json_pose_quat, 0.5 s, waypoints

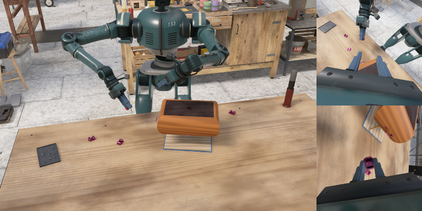R 463 -153 143, 38 57 -73, 60 45 66, 25. L 525 37 315, -40 -62 -67, -80 59 -6, 43. Base. Camera 1817 116 994, -85 -7 -53, -7 100 -3
{"right": {"position": [0.463, -0.153, 0.143], "rotation": [0.062, 0.380, 0.848, 0.364], "gripper": 0.025}, "left": {"position": [0.525, 0.037, 0.315], "rotation": [0.347, 0.401, -0.822, 0.208], "gripper": 0.043}, "base": [0.000, 0.000, 0.000]}

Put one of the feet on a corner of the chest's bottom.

{"right": {"position": [0.477, -0.116, 0.225], "rotation": [0.183, 0.217, 0.775, 0.565], "gripper": 0.001}, "left": {"position": [0.520, -0.022, 0.337], "rotation": [0.445, 0.259, -0.780, 0.357], "gripper": 0.048}}
